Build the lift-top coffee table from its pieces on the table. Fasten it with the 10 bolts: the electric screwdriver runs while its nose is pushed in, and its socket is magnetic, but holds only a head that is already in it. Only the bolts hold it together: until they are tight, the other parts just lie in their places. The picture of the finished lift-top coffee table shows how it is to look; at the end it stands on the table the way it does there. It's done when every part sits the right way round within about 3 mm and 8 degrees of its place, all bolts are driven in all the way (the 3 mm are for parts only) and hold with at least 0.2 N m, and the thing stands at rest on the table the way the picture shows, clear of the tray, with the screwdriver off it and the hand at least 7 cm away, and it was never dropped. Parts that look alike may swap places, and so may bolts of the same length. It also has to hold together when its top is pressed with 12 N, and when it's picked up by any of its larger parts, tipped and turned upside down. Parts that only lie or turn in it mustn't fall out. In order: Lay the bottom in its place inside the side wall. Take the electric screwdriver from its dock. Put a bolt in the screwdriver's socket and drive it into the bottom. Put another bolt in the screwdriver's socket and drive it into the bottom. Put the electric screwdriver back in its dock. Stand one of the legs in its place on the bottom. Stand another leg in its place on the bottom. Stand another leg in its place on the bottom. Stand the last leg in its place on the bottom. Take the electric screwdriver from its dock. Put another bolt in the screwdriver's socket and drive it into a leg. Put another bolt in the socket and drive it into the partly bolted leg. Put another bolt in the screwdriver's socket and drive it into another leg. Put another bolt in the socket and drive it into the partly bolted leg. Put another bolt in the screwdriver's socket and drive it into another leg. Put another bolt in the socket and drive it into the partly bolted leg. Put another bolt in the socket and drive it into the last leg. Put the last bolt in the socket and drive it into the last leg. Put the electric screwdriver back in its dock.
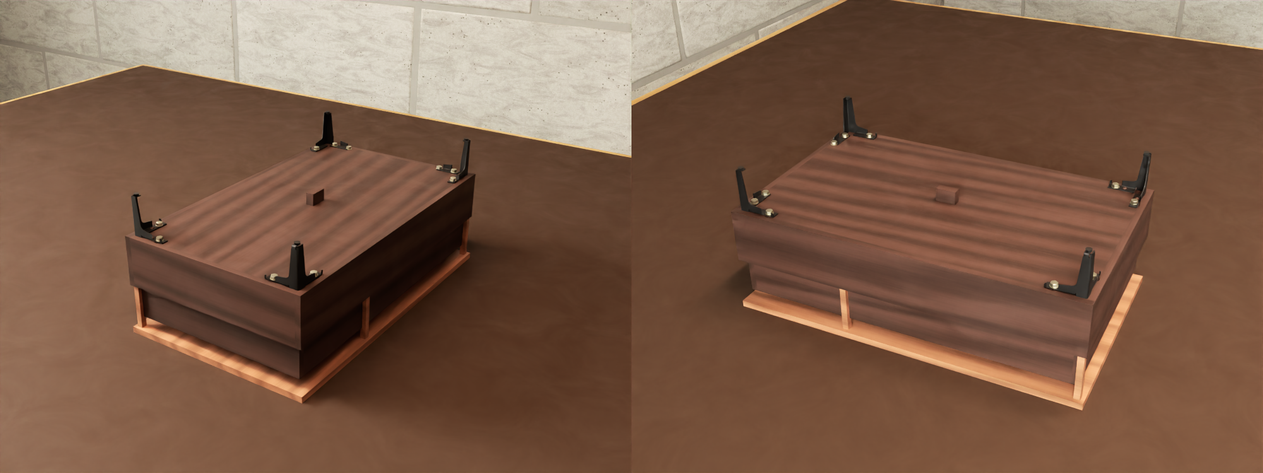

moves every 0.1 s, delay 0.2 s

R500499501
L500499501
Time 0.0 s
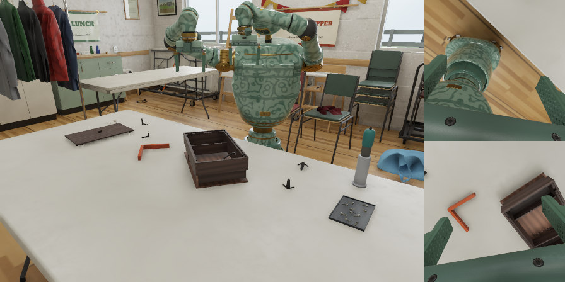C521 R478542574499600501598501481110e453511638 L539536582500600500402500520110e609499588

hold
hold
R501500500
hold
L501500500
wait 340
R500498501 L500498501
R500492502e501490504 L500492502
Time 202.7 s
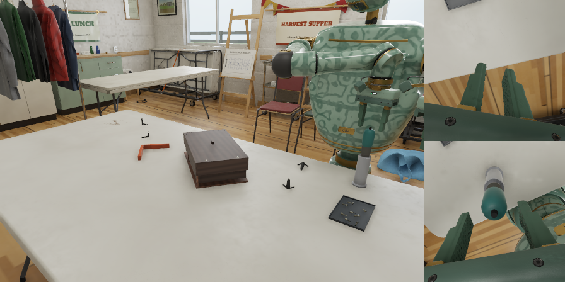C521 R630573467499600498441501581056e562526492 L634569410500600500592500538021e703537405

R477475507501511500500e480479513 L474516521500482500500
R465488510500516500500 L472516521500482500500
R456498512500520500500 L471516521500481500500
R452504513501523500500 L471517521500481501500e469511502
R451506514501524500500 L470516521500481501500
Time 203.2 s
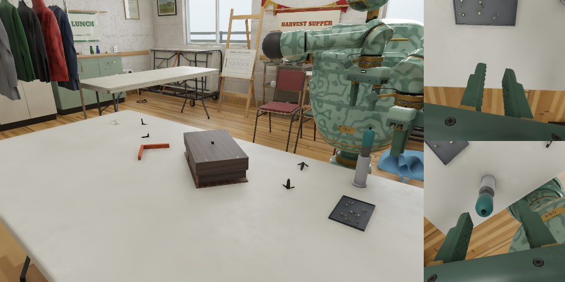C521 R621559470499600498454501589056e554511497 L622577419500600500578500562021e690540405

R451508516500523500500 L470516522500481500500
R452508518500523500500e466504542 L469515523499481501500
R451507518501524501500 L469517523500481501500
R449506515501524501500 L470518522500481501500e468512512
R449505514501523500500 L470517522500482501500
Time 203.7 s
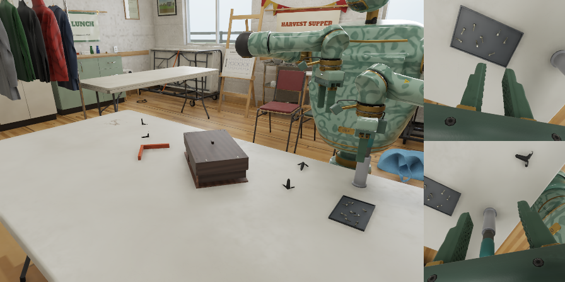C521 R592563479500600499501501600056e534511518 L604587432500600499547501588021e672544408

R449505516501523500500 L469516522500482500500
R449504516500523501500 L469516521500481500500
R449504516500523501500 L471517521500481501500e473511519
R450505515501524501500 L471517522500481501500
R451507515501524501500 L468517523500481501500
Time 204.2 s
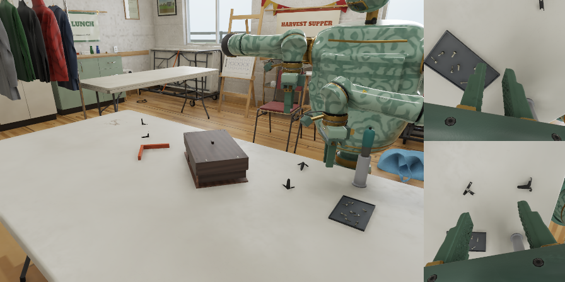C521 R565565488499600499544501590056e522513545 L587597445501600500513500599021e655548416

R451507516500522501500 L468517523500481501500
R453505516500521500500 L470516522500482501500
R465502511500516500500 L474517519500484501500
R478501504500510501500 L479518515500487501500
R490500500500505501500 L487518509500491501500
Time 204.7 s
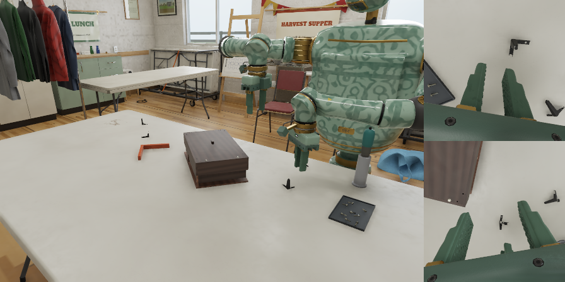C521 R538568497500600500577500564056e521515566 L570606457501600500478500598021e639552429

R497499500 L494517504500495501500
L498513502
L500508502
hold
L501501500
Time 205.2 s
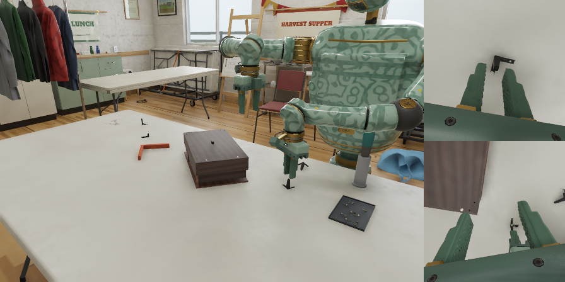C521 R534568497499600500581500559056e521516569 L565615461500600500466500594021e634556438

hold
hold
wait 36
L500502500
L500506501
L501509501
